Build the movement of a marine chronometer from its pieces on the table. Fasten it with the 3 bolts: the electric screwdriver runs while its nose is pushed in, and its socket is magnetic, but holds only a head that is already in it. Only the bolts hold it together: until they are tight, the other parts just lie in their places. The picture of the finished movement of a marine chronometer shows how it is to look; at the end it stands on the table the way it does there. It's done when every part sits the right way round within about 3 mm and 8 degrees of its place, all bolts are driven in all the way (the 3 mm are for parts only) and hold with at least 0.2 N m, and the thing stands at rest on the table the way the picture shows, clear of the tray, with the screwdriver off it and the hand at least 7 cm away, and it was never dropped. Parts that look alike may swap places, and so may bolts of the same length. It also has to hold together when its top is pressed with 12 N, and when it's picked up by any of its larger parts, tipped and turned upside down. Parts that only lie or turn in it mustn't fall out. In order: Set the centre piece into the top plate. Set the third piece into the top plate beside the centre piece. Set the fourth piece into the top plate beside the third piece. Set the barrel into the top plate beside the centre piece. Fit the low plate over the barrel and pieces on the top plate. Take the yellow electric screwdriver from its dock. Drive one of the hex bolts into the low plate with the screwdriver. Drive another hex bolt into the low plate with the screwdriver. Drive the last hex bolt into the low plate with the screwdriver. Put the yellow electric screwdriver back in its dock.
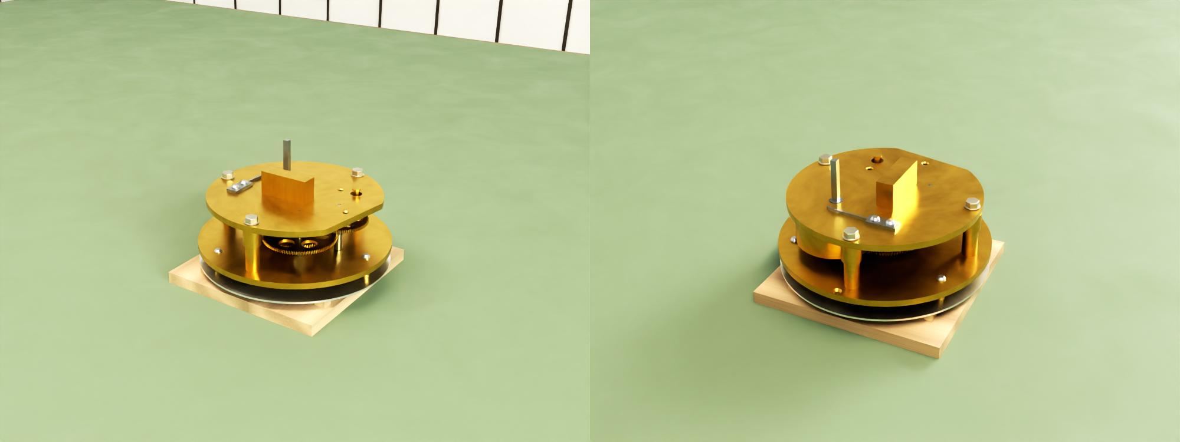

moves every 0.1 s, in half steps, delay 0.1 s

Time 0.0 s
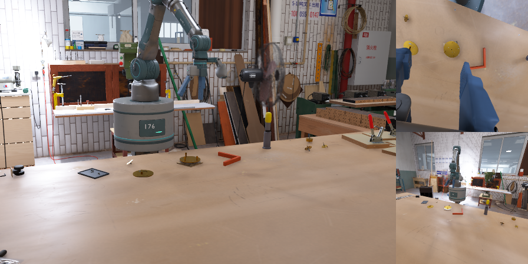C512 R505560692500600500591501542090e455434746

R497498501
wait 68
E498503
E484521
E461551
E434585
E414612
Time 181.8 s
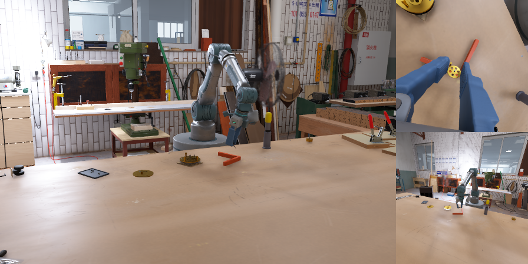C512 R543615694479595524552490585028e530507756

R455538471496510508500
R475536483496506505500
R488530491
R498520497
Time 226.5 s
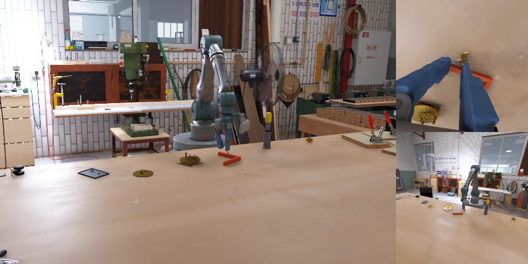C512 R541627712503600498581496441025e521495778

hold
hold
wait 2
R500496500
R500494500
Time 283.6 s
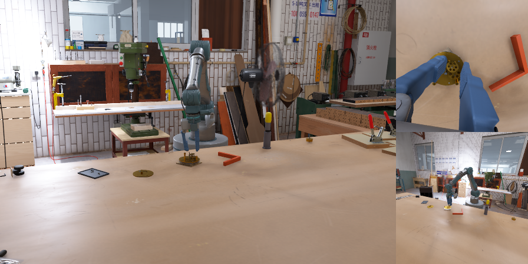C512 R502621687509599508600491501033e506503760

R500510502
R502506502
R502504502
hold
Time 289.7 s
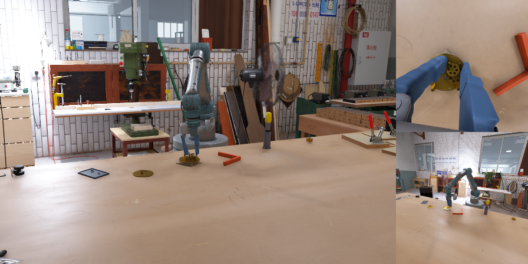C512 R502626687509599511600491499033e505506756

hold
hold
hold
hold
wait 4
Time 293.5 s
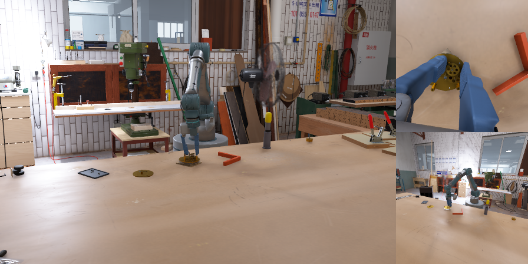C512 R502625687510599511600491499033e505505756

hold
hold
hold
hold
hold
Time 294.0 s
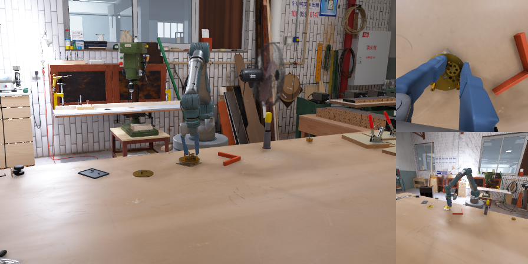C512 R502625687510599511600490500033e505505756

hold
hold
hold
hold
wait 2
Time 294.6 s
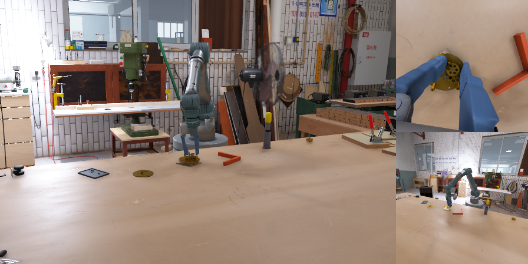C512 R502625687510599511600490500033e505505756

hold
hold
hold
hold
hold
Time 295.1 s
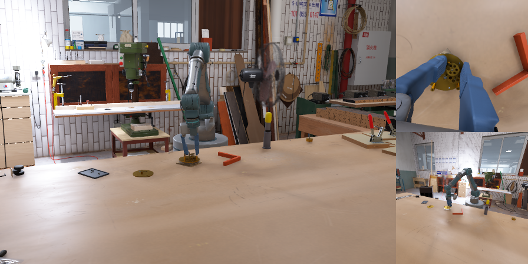C512 R502625687510599511600490500033e505505756

hold
hold
hold
hold
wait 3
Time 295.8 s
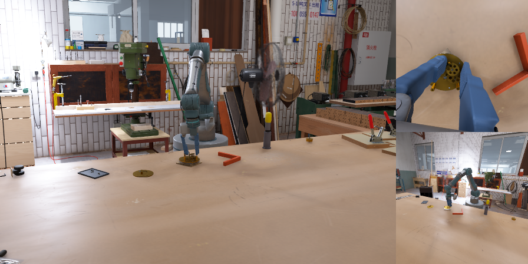C512 R502625687510599511600490500033e505505756

hold
hold
hold
hold
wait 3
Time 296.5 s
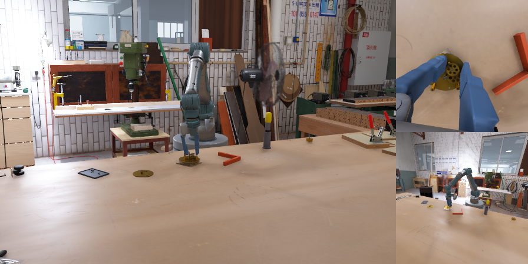C512 R502625687510599511600490500033e505505756

hold
hold
hold
hold
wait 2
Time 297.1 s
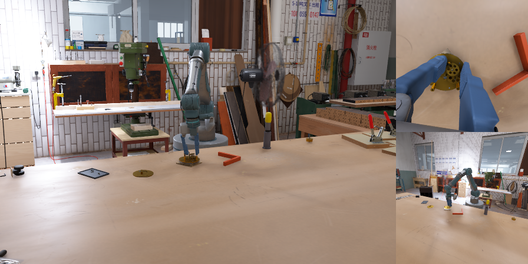C512 R502625687510599511600490500033e505505756

hold
R500496502
R500492502
R500488502
R502484502498500500500
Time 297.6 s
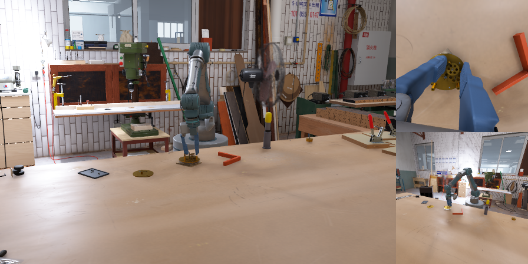C512 R502625687510599511600490500033e505505756

R498486502496504504500
R494490501494506505500
R490494499491510507500
R486498497489514512500
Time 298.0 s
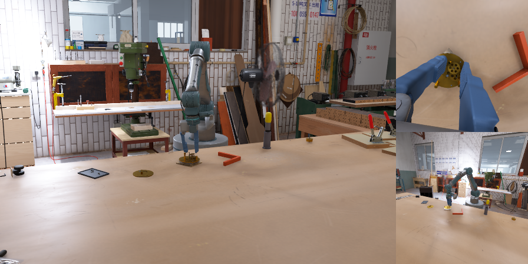C512 R501623687508599508600493497033e506504759

R488500498490512512500
R492502500490510508500
R494502502494506504500
hold
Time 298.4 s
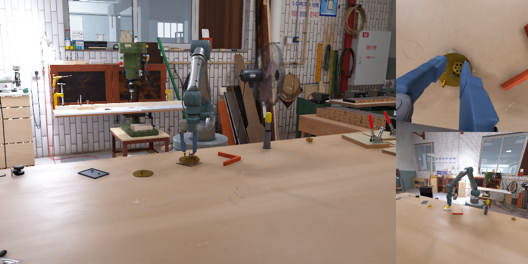C512 R498623686501600500599499488033e506502761

R500500500
hold
hold
hold
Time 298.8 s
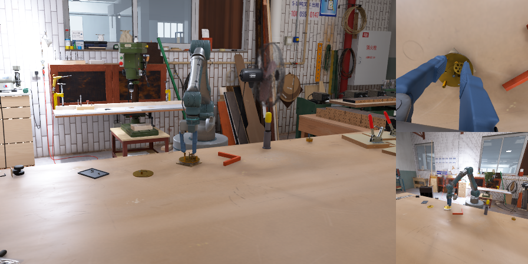C512 R498624686501600500599499488033e506502761

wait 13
R502498504
hold
R504498502
hold
R502500502
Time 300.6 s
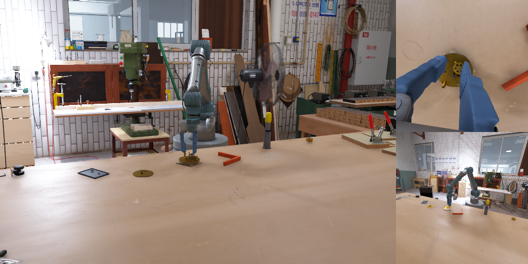C512 R498624686501600500599499488033e507502761

R502498502
R504498502
R504500502
hold
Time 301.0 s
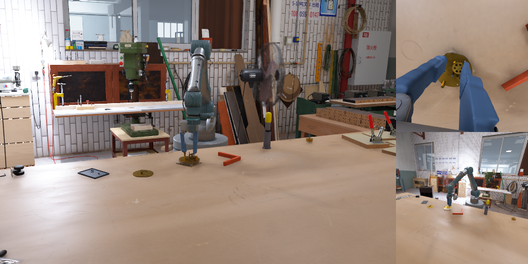C512 R499624686501600500599499488033e507502761

R502498502
hold
hold
R500498502
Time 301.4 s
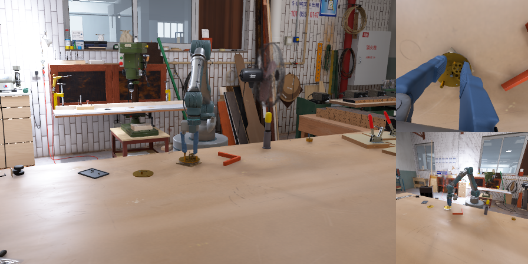C512 R499624686501600500599499488033e507502761

hold
hold
hold
hold
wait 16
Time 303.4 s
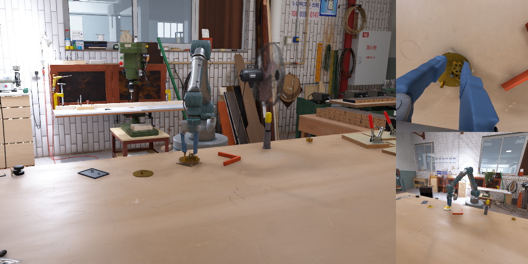C512 R499624686501600500599499488033e507502761

hold
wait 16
R502498502
hold
R502498502
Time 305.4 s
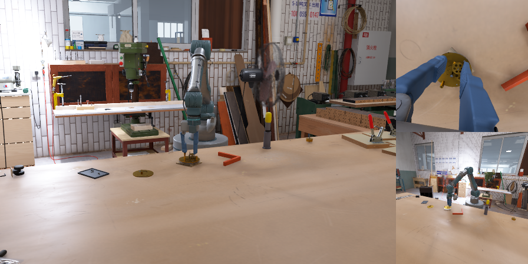C512 R499624686501600500599499488033e507502761

R502498504
hold
R502498504
hold
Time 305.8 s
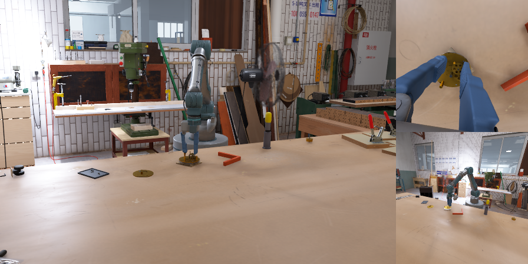C512 R500624686501600500599499488033e507502761

R502498502
hold
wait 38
R502496502
R502494502
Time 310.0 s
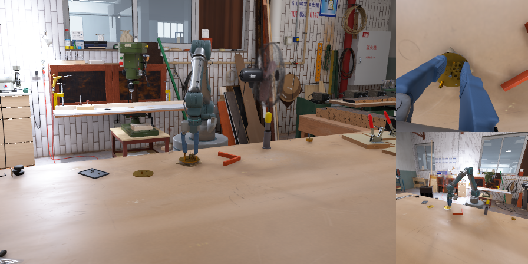C512 R500624686501600500599499488033e507502761

R500488502
R498482502498498500500
R496478504498490500500
R497476508500478502503
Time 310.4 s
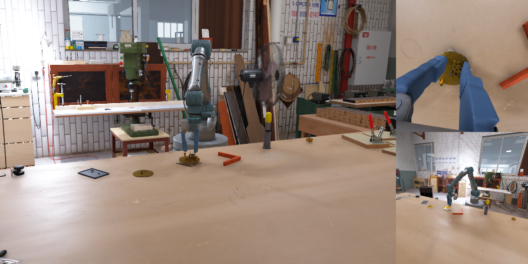C512 R500622686501600499599499490033e507502762

R495478508500464502500
R494480510500452500494
R492486512500444500500
R490490513500438502490
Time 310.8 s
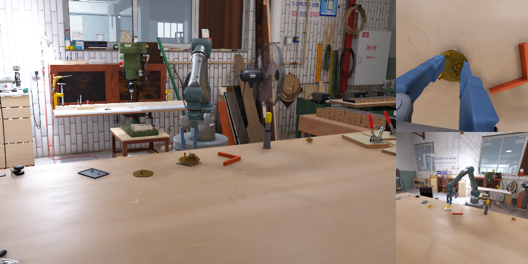C512 R498618688500600500598500519035e507500765

R488494514500440502500
R489496513500446500500
R492504512500456500500
R496514509500468500500
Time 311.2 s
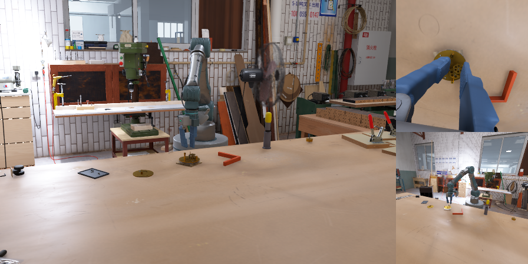C512 R496618690500600500582500558026e506499767

R498518506502482501500
R500520503
R500516503499498501500
R500512503
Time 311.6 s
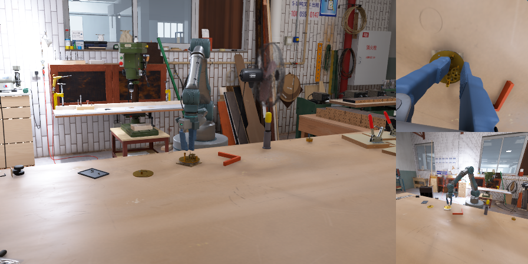C512 R496622690500600501574500567026e506500765

R500504503
hold
R501498501
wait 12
R499498501
R499498501500498500500
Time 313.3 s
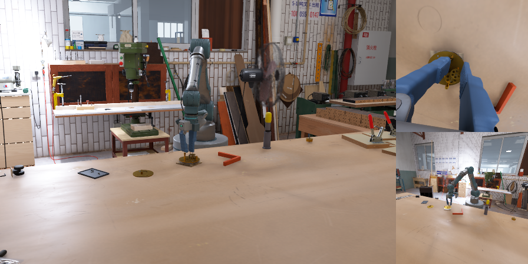C512 R495623691499600500574501567026e506500765

R499498499
R499498499500496500500
R499498501500496500500
R499496501500496500500
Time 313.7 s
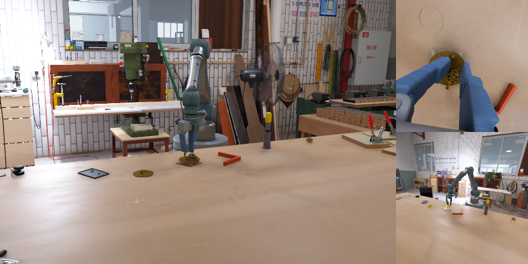C512 R495624690499600500573500568026e506501764

R499496499500496500500
R499496499500496500500
hold
R499498501500498500500
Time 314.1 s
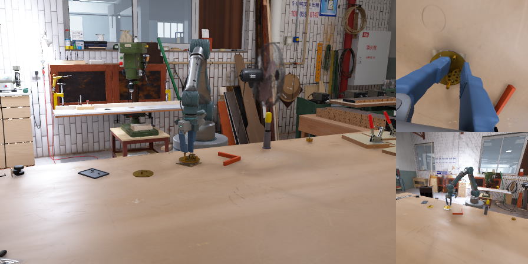C512 R494624689500600500571500571026e506501764

R499498501
hold
hold
hold
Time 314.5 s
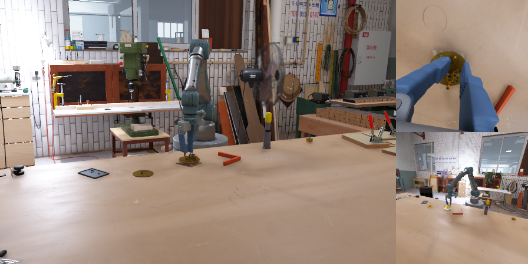C512 R494624689500600500570500571026e505501764

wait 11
R501496501499498499500
R501498501499492499500
R499498501500488500500
R499498501500484500500
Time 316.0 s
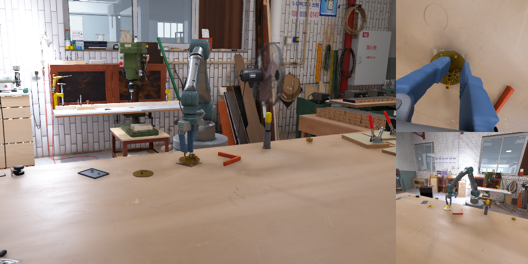C512 R494624689500600500567500574026e505501764

R500496500500484500500
R500496500500486500500
R500498500500490500500
hold
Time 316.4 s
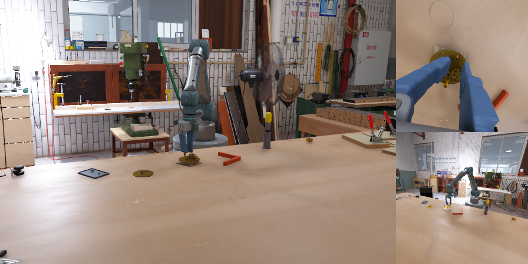C512 R494623689500600501559499581026e505501763

hold
hold
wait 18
R498496501498496501500
R498496501498492501500
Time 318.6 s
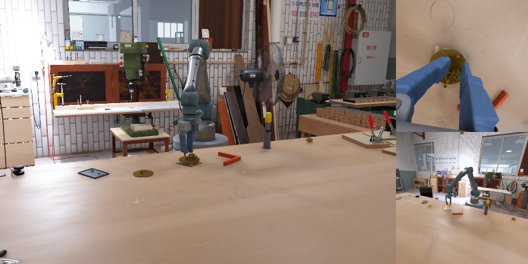C512 R494624689500600500558499581026e505501763

R501498502500492500500
R501498502500492500500
R500498500500494500500
R499496503
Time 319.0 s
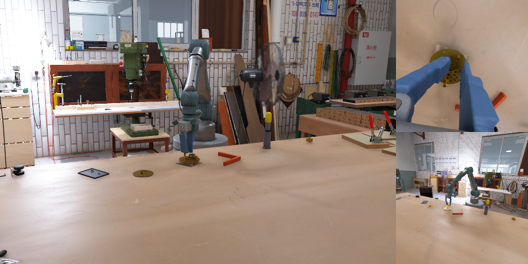C512 R494624689500600500554500584026e505501763

hold
hold
R501498502
hold
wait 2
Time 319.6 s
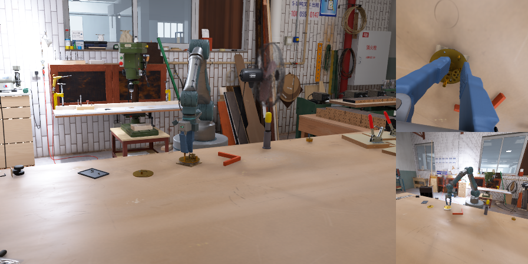C512 R493624689500600500553500585026e505501763

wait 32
R501496502
R502494503
R502488503
R503478505
R503466505
R507456507
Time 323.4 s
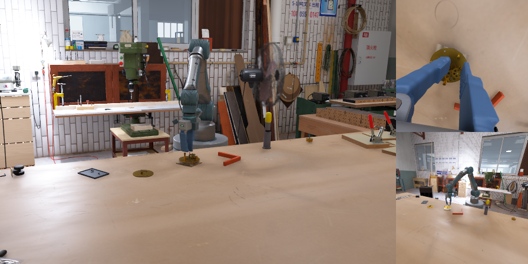C512 R494621689500600500553500585026e505501764

R512446509
R519436512
R532426518
R544422522
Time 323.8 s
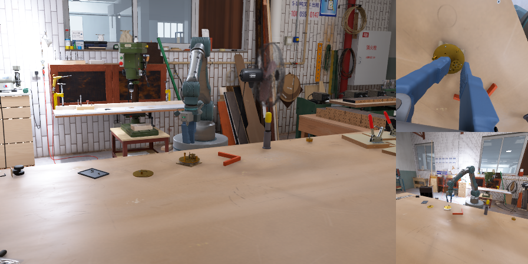C512 R496611690500600500553500585026e507497771

R555422525
R565428525502502499500
R579434524
R589440522502500499503
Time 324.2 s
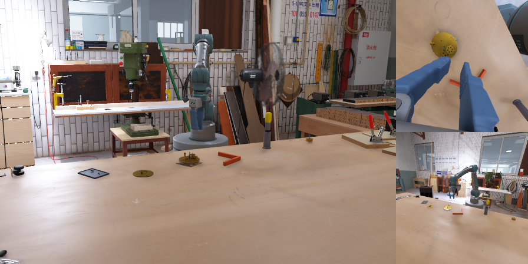C512 R507595695500600500553500585026e511493782

R596448517502500499500
R601456517502502496500
R603466520502502496496
R602472525501500497494
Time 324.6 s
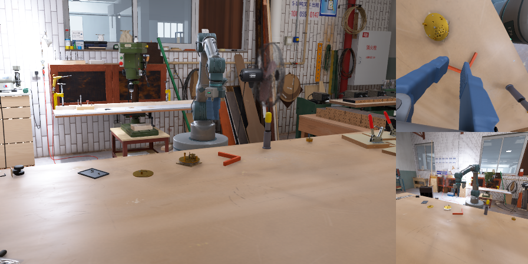C512 R527584698500600501554500584029e515492788

R601476528501500497500
R600478531
R600484538501502497500
R600488545
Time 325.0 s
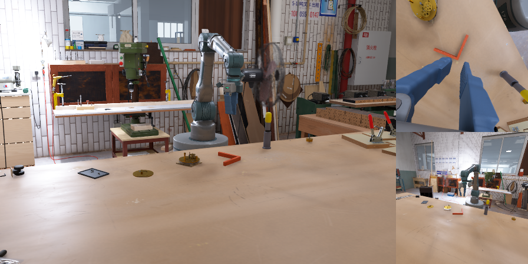C512 R549578704500600501555499584023e519492790

R597490551503502498500
R596492552
R592496557501500497503
R589498563501500497503
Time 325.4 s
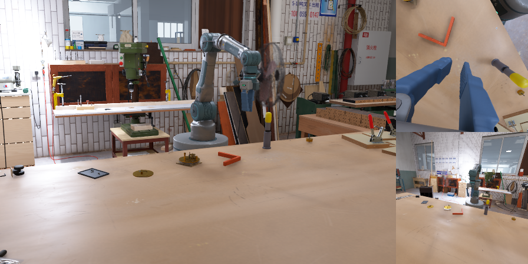C512 R569576714501600502556498583023e522492792

R586496570502502496496
R585496571502502496494
R583496575
R580496577
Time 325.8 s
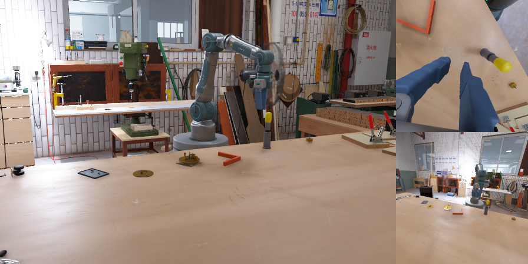C512 R588576728501600502556498582018e525491795

R575498580
R570502581502502496500
R571502578
R574500575503502498497
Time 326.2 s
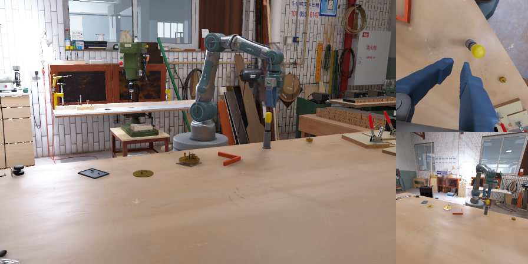C512 R604576744502600502557498582020e528492798

R580504569
R584510564503502498506
R588516559
R592520554
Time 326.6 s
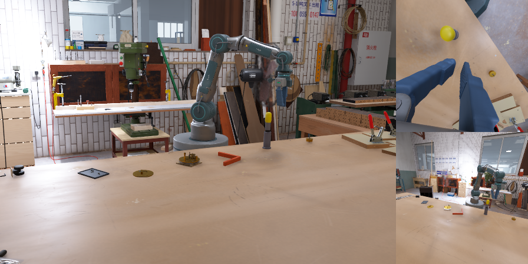C512 R621577759502600503558496581016e536493798

R592524551
R592528551502502496500
R591532549
R587538547
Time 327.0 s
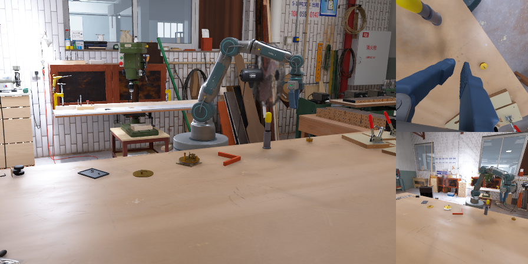C512 R641582770503600503559496581016e551498797

R586546545
R585552546
R581560544502502496500
R573566540
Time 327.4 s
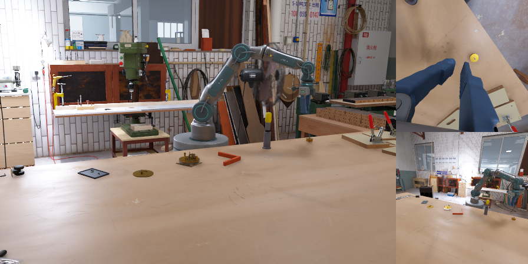C512 R660591780503600504559495581016e567506798

R561572533
R549574529
R537572523
R524568518
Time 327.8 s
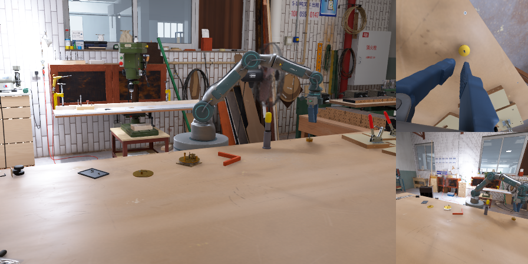C512 R674606788504600504560494580016e580516799

R511556512
R503542508
R496526505
R492514503
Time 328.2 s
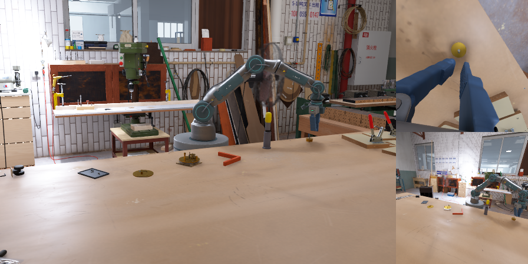C512 R677618791505600504560494580016e585521800

hold
hold
hold
hold
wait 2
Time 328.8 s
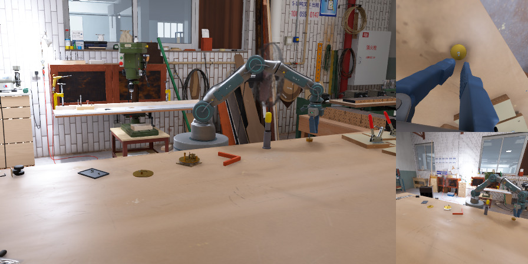C512 R677620791505600505560493580016e585521800

R498498501
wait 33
R489498502
R483498504
R477498508503500501500
R472502509
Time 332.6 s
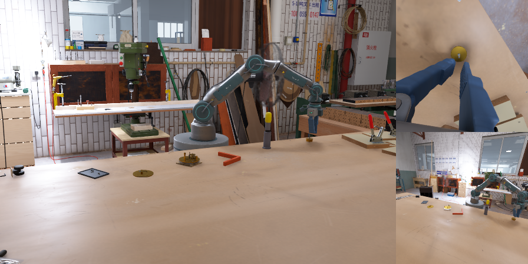C512 R675620791505600505560493580016e584520800

R478510507
R488516503
R494522502
R496524501
